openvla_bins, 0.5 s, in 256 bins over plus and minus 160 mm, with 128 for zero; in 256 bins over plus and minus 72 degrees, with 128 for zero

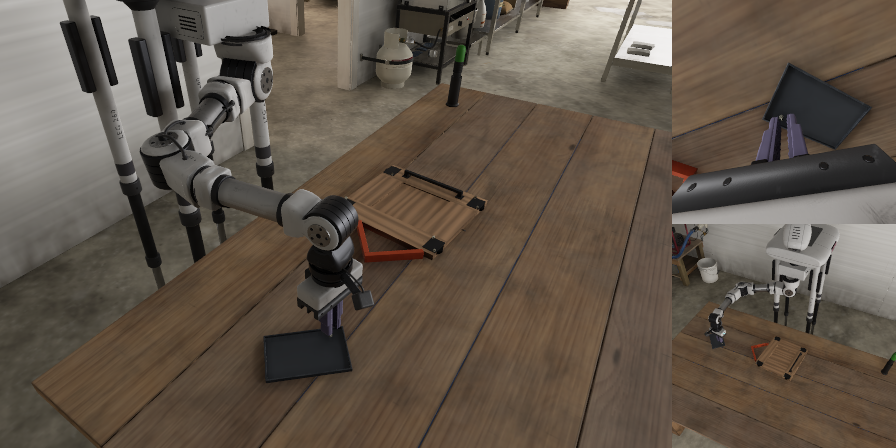R -9 177 804, -1 80 60, -66 45 -60, 11. Base. Camera 672, 0 -80 -60

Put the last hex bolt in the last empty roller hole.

130 143 143 128 128 128 25 128 128 128
